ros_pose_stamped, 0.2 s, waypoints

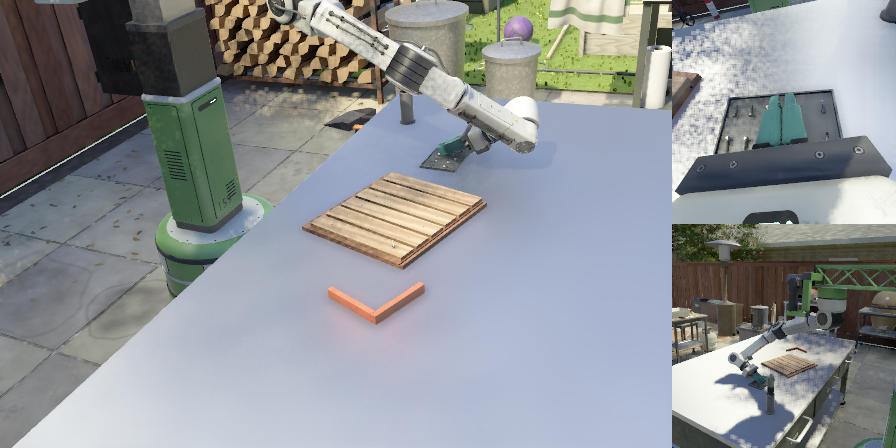R 671 92 781, -89 -6 -46, -7 100 0, 6. Base. Camera 1254 -1514 1559, -44 75 -50, 89 45 -10
pose: {position: {x: 0.6707, y: 0.0922, z: 0.7809}, orientation: {x: 0.032, y: -0.853, z: 0.018, w: 0.521}}
gripper: {position: 0.0061}
base: {forward: 0.0000, left: 0.0000, turn_left: 0.000}

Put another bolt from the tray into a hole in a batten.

pose: {position: {x: 0.6718, y: 0.0882, z: 0.8007}, orientation: {x: 0.033, y: -0.853, z: 0.018, w: 0.520}}
gripper: {position: 0.0037}
base: {forward: 0.0002, left: 0.0003, turn_left: 0.000}
